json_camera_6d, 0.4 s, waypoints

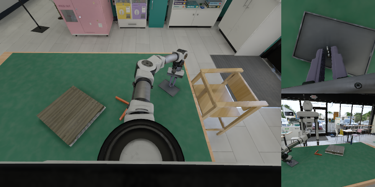R 239 -71 840, -13 83 55, -95 -25 16, 13. Base. Camera 702, 0 -53 -85
{"arm": {"position": [0.239, -0.071, 0.840], "rotation": [-0.270, 0.504, -0.820, -0.955, -0.251, 0.160], "gripper": 0.013}, "base": [0.000, 0.000, 0.000]}

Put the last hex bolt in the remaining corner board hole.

{"arm": {"position": [0.240, -0.064, 0.851], "rotation": [-0.270, 0.504, -0.820, -0.955, -0.252, 0.160], "gripper": 0.013}, "base": [0.000, 0.000, 0.000]}
